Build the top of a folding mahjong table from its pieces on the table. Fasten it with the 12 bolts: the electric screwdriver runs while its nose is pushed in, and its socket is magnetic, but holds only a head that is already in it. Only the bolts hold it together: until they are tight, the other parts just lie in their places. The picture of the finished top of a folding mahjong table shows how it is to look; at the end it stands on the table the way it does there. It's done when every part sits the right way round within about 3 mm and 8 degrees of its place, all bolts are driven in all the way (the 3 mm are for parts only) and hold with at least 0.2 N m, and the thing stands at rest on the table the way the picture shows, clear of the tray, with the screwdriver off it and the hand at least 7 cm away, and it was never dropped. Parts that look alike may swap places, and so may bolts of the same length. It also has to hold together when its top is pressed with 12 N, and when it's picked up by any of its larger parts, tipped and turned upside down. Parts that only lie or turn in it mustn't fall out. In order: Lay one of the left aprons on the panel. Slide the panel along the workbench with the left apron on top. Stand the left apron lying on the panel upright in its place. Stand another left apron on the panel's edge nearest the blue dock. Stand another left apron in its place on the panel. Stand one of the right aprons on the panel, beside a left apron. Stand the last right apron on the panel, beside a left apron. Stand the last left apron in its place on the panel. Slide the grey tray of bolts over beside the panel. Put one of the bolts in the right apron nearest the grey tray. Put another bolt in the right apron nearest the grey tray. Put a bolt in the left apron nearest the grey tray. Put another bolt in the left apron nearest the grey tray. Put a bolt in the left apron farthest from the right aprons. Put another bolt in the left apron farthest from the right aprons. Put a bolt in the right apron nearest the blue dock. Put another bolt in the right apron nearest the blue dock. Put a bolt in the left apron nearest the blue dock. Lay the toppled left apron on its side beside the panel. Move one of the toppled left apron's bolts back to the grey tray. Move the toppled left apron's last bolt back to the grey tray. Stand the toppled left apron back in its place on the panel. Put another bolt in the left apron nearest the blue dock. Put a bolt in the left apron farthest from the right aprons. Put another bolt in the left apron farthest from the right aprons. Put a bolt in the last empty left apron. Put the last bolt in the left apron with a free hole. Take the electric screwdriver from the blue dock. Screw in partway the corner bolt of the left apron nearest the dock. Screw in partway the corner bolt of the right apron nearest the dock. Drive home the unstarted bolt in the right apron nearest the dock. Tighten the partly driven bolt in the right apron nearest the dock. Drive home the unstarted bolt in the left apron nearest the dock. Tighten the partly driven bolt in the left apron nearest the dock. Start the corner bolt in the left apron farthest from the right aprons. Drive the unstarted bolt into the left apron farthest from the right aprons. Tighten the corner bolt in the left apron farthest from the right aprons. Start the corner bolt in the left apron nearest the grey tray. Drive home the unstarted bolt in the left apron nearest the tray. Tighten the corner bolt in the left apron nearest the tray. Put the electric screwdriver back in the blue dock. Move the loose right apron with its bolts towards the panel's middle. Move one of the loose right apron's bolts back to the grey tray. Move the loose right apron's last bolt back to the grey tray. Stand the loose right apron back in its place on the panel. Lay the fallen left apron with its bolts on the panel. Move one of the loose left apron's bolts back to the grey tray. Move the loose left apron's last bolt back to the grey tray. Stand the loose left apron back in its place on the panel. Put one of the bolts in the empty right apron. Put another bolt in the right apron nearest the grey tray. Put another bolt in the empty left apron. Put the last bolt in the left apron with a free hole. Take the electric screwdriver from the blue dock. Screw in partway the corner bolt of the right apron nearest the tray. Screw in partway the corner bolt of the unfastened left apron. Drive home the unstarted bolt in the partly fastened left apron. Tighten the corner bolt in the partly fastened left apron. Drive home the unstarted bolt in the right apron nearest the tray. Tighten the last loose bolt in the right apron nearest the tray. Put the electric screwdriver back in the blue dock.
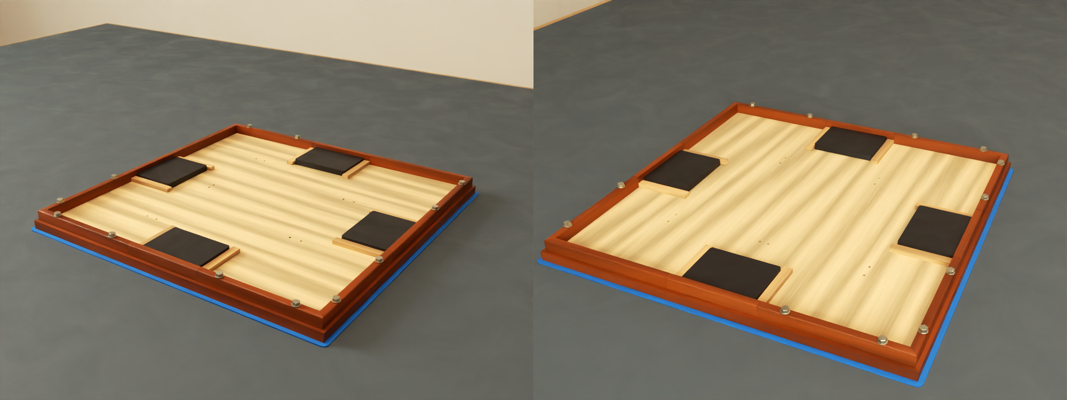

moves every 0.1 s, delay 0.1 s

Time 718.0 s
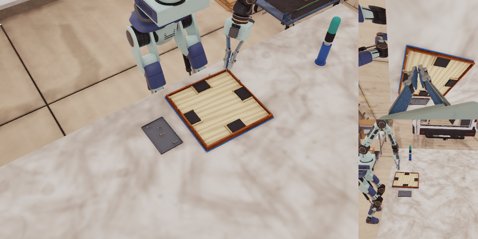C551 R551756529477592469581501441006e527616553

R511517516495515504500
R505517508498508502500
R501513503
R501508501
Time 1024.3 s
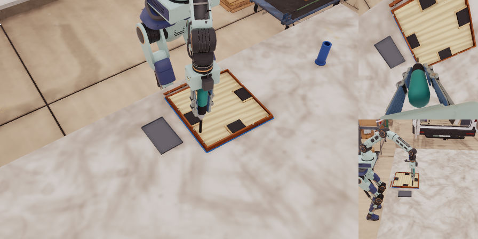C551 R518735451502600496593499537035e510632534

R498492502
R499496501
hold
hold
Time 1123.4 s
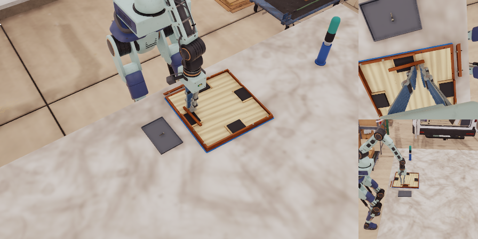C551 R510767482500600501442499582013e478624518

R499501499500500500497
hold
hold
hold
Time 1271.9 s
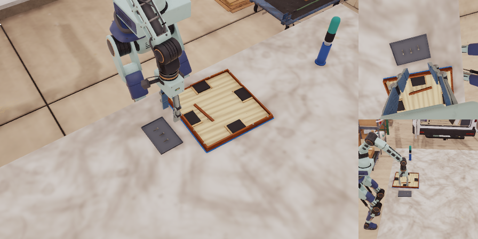C551 R496753465500600501441499581060e454627517

R547507512500498500496
R547510511500498500500
R545512511500497500497
R542514510500497500500
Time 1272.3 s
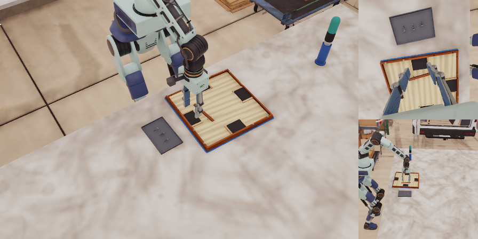C551 R516757470500600501438499579052e466631512

R535515508
R527517507500498499500
R516514504
R507510502
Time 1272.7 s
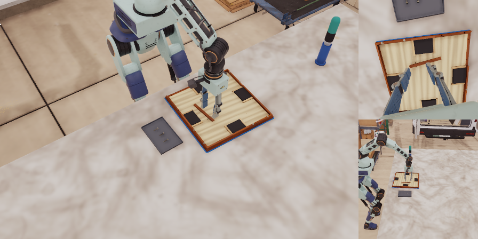C551 R529763474499600501436499577052e474635510

R503505501499500500503
R501502500499500500503
R500500500500500500495
hold
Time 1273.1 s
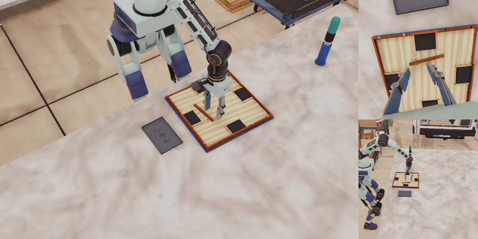C551 R531765474500600501436499576055e476636509

hold
hold
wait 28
R500500500500500500488
R501500500
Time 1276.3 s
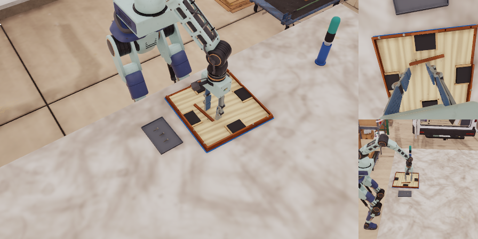C551 R531765474500600501436499576050e476636509

R501501500500500500467
R502501501
R502503501500500500486
R501505500
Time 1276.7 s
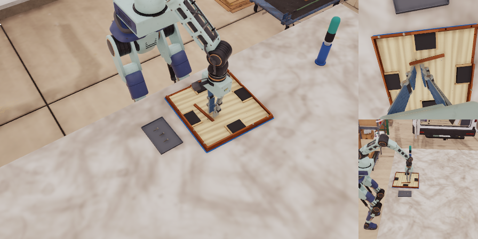C551 R531766474500600501436499576014e477636509

R500507499
R500507500
R500506500
R499504500
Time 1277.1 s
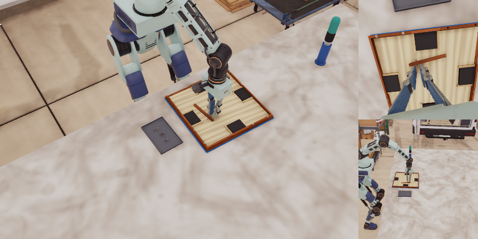C551 R531769474500600501436499577013e478638508

R499502499
R499501499
hold
hold
hold
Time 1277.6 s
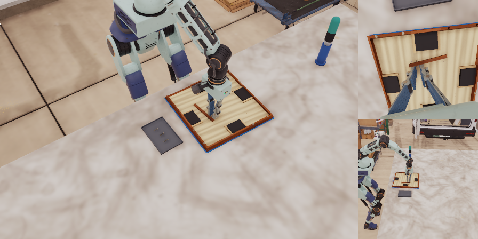C551 R531769474500600501436499576013e477639507

hold
hold
R500501500500500500487
hold
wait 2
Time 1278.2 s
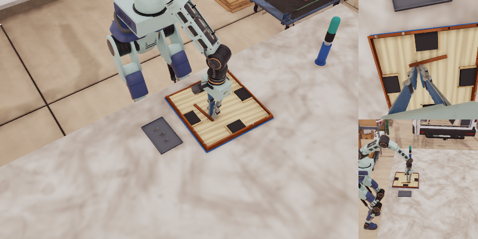C551 R531769474500600501436499576007e477639507

hold
hold
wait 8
R501500501500500499500
R502499501501500498500
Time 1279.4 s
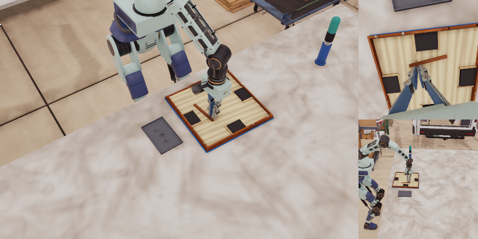C551 R531769474500600501436499576006e477639507

R501498501503500496500
R500497500506500494500e476510492
R498497498508500491500
R498497497509500489500
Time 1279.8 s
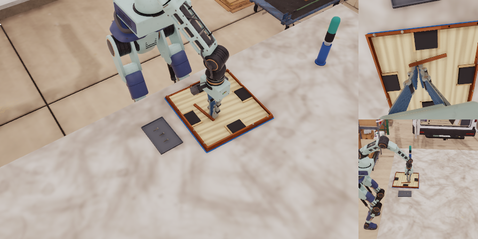C551 R532768475507600507435499576006e469642505

R498497498510500487500
R497497498511500487500
R497497497511500487500
R498497497510500488500
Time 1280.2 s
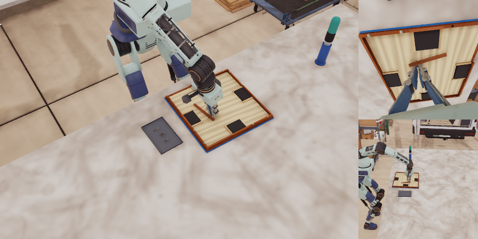C551 R531767474522596520435499576006e457649502

R497498497510501488500
R497498498510501487500
R496498498510500487500
R496498497510500488500
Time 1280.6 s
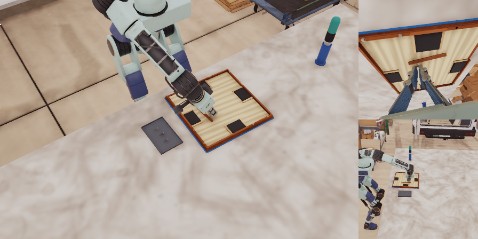C551 R530766472539586534436499576006e445662499

R497499498509500489500
R499499499508500490500
R499499499505500494500
R500499500502500497500
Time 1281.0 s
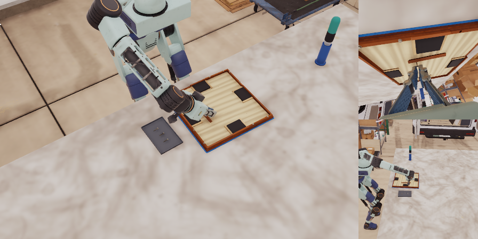C551 R528765471553571545435500576006e438676498

R501498501
R502498501
R502498501
R502498501
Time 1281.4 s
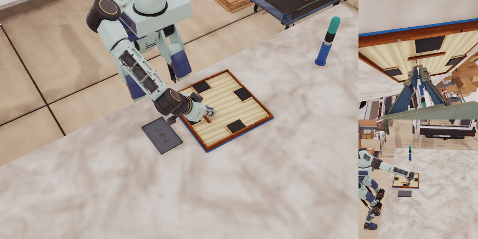C551 R529764472554570546435500576006e438676498

R501498501
R501498502
R502497502
R502496501
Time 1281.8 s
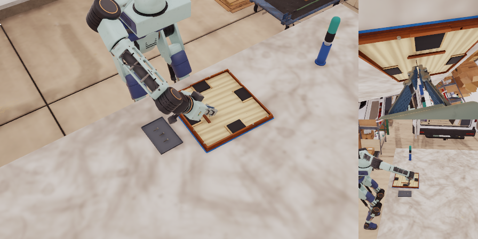C551 R529763472554570546435500576006e438675499

R502496501
R502497502
R501498502
hold
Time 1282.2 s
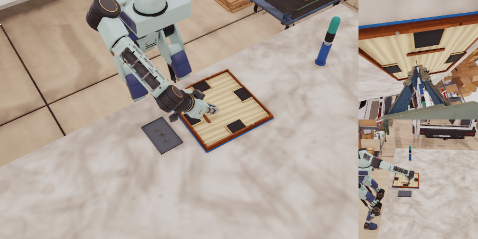C551 R530762473554570546435500576006e438674499

R500499500
hold
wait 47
R500499500
R500497500
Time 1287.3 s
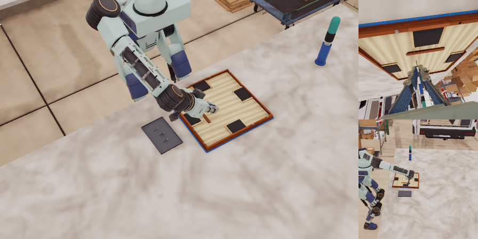C551 R530761473554570546435500576006e438673499

R499493500500500501500
R496490500499500502500
R489490499497501504500
R481492497495501506500
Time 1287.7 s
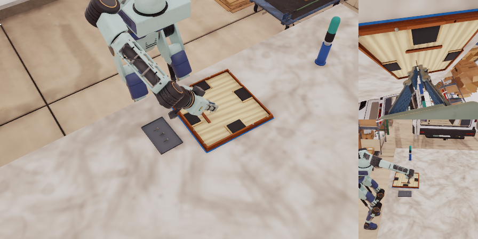C551 R528758473552573544436500577006e437668500

R474496496493501509500
R469499495491502512500
R465501495490502513500
R464501495490502513500
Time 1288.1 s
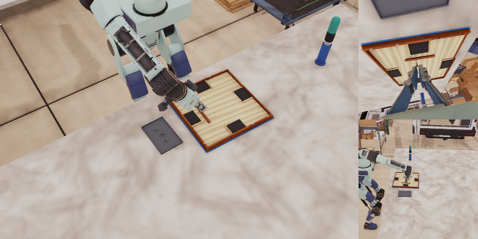C551 R517757471543584534438500578006e435659504

R466501495491502513500e500470514
R466500496491502514500
R466500496491502514500
R465499496491502513500
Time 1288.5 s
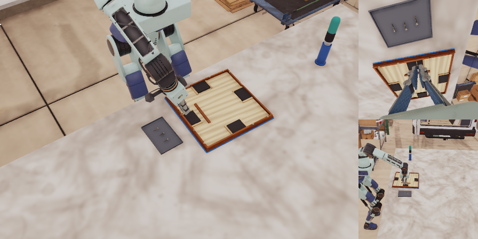C551 R500757469524595518441499581006e435642512

R466500496491501513500
R466500496491502514500
R472503496492502512500
R478506497494501509500
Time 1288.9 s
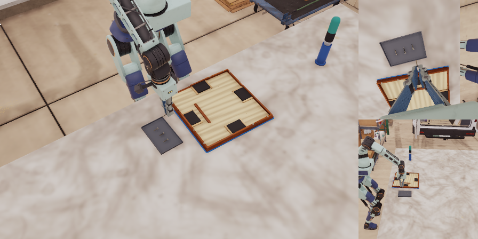C551 R487757467508600506443499582006e439633516

R486510498496500506500
R493514499498500503500
R498517500e501509492
R499518500
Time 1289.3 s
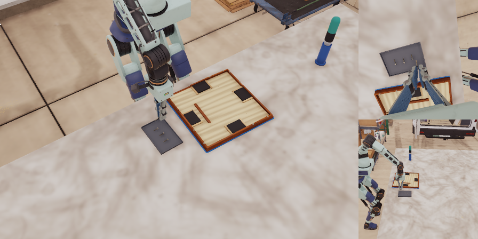C551 R482764466500600501444499583006e443632516

R500516500
R501513500
R500510500
R500507500
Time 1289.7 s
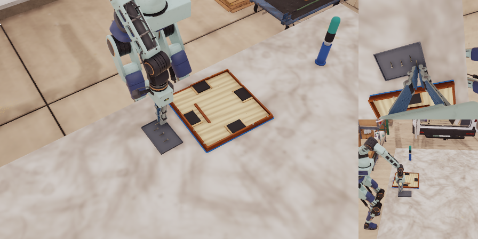C551 R482769466500600501444499583006e443635513

R500504500
R500502500
hold
hold
hold
